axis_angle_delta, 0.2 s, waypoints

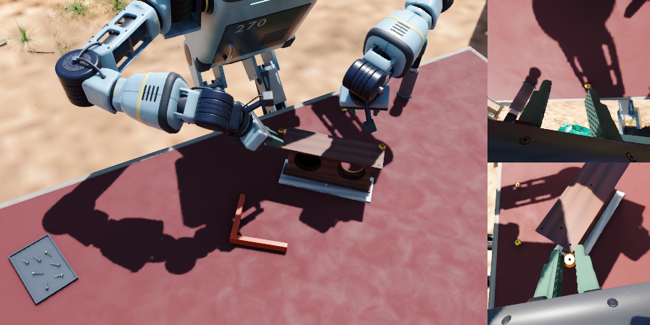R 485 -179 922, -1 71 -71, 100 0 -1, 17. L 466 95 887, -32 43 -85, -63 -76 -15, 44. Base. Camera 1165 -598 1727, -60 30 -74, 44 90 0

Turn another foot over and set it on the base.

right position: 0.1 0.0 0.1; rotation: 0.05 -0.98 0.20 0.3; gripper: 0.0
left position: -2.6 0.2 -1.2; rotation: 0.18 0.58 -0.79 15.8
base: 0.0 0.0 0.0
